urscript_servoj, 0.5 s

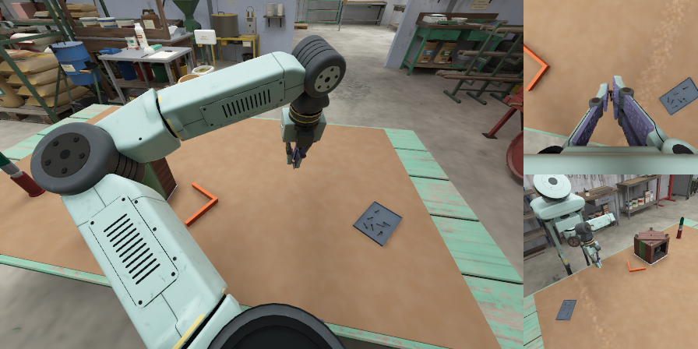R joints -63 110 64 117 75 98 -74, 660 1 228, 26 6 -96, 24 -97 0, 6. Torso joints 580. Base. Head 10 43. Camera 238 14 555, 72 12 -68, 17 -99 0
servoj([-1.0919, 1.9122, 1.1227, 2.0487, 1.3138, 1.7078, -1.2879])
rq_move(242)
set_torso([0.580])
set_base([0.000, 0.000, 0.0000])
set_head([0.1698, 0.7509])

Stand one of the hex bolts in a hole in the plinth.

servoj([-1.4714, 1.6487, 0.9233, 2.2016, 1.4412, 1.6585, -0.6851])
rq_move(246)
set_torso([0.581])
set_head([0.1710, 0.7504])
